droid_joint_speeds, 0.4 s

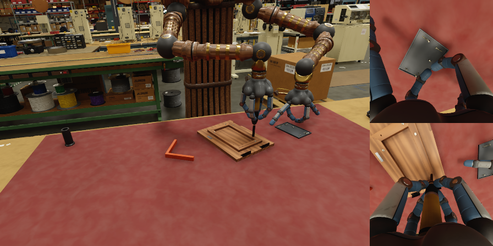R joints 20 72 -89 84 73 -89 19, 716 4 141, -1 1 -100, 71 70 0, 24, tips 0 -22 178, 24 -3 178, 4 21 177, -19 3 177. L joints 54 72 -107 101 69 -77 61, 640 270 42, 0 0 -100, -99 -15 0, 5, tips 0 13 163, 146 0 157, 0 -12 163, -146 0 157. Torso joints 363. Base. Camera 1594 -454 589, -89 13 -44, 17 98 -5

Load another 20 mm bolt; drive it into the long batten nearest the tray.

[0.00, 0.00, 0.00, 0.00, 0.00, 0.00, 0.00, 0.95, 0.000, 0.000, 0.000, 0.000, 0.000, 0.000, 0.000, 0.000, 0.000, 0.000, 0.000, 0.000, 0.00, 0.00, 0.00, 0.00, 0.00, 0.00, 0.00, 0.97, 0.000, 0.000, 0.000, 0.000, 0.000, 0.000, 0.000, 0.000, 0.000, 0.000, 0.000, 0.000, 0.000, 0.000, 0.000, 0.000]
